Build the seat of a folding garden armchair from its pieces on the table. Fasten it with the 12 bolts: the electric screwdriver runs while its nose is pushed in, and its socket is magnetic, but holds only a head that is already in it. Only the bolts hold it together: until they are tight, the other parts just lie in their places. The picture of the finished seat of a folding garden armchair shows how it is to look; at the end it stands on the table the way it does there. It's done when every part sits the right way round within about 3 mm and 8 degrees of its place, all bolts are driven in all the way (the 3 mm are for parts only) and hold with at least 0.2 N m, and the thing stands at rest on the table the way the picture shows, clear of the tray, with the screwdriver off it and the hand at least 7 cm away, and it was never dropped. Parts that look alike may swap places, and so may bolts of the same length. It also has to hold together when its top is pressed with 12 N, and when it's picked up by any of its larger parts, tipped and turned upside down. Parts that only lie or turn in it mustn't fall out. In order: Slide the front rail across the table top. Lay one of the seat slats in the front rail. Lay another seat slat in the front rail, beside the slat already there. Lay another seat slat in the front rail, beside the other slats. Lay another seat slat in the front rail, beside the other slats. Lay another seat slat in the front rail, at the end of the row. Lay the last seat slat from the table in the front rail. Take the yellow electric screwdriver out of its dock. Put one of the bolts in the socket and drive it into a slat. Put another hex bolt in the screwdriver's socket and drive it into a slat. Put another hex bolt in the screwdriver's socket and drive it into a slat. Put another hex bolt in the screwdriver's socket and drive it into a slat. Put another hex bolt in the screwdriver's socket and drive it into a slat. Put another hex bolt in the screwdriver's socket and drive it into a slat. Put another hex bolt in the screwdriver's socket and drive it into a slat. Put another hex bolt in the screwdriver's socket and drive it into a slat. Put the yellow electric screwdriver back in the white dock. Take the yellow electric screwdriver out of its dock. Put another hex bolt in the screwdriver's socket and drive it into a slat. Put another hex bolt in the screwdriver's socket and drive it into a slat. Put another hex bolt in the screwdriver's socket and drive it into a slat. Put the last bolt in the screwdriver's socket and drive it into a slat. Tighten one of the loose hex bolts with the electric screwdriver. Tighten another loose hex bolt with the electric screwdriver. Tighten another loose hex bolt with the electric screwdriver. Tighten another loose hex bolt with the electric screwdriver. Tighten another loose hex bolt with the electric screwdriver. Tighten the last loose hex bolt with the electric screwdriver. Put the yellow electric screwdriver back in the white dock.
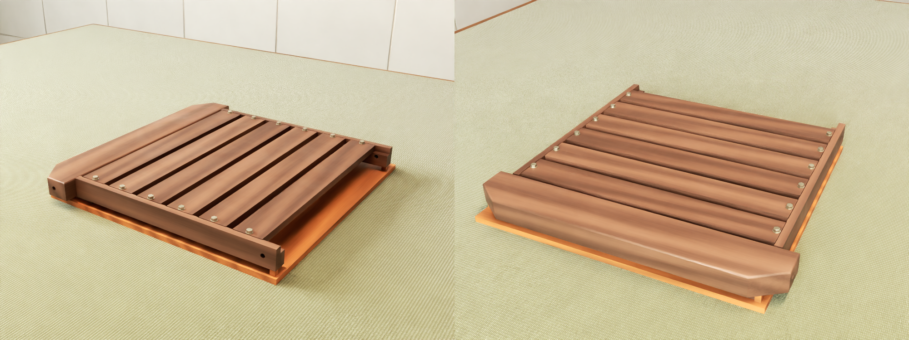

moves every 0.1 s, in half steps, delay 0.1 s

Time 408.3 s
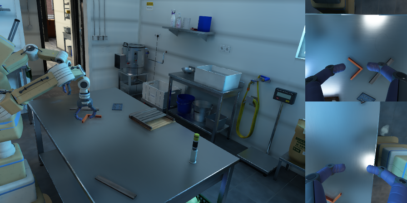C522 R408659564500600501418501443044t500470630i500530630e396574510 L343658666500600500434500576044t500531630i500470630e292578649

B504549501
B504544501
B503541501
B503535500
B503529500
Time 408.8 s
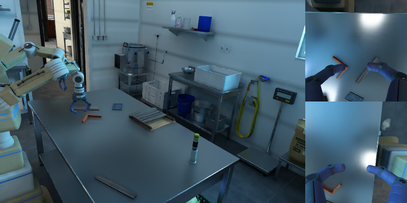C522 R394659586500600501418501442044t500470630i500530630e383574532 L329659687499600500434500575044t500531630i500470630e278578670

B502524500
B501518500
B501512500
B501506500
hold
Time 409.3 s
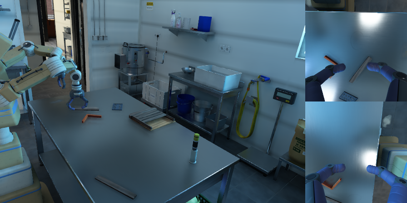C522 R387658595500600501418501442044t500470630i500530630e376574542 L322659697500600500434500575044t500531630i500470630e272578679

hold
hold
hold
hold
hold
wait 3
